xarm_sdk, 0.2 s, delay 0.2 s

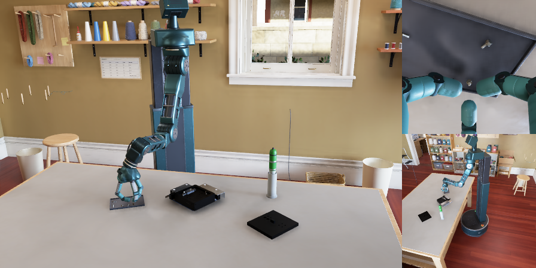R 451 -296 779, 24 6 -97, 27 96 12, 20, tips 0 -18 137, 16 9 137, -16 9 136. Base. Camera 1950 -385 1548, -92 25 -30, 27 96 -3
arm.set_servo_cartesian([450.7, -295.6, 779.0, 172.7, 12.1, 162.8])
arm.set_gripper_position(115)
arm.move_thumb(0.0, -18.1, 136.7)
arm.move_index(16.1, 9.3, 136.9)
arm.move_middle(-15.7, 9.1, 136.3)
base.move(0.0, 0.0, 0.0)

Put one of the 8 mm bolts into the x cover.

arm.set_servo_cartesian([450.6, -295.6, 773.9, 173.2, 12.3, 163.9])
arm.set_gripper_position(57)
arm.move_thumb(0.0, -13.1, 136.7)
arm.move_index(11.1, 6.3, 136.9)
arm.move_middle(-11.7, 7.1, 136.3)
base.move(0.3, 0.0, 0.0)
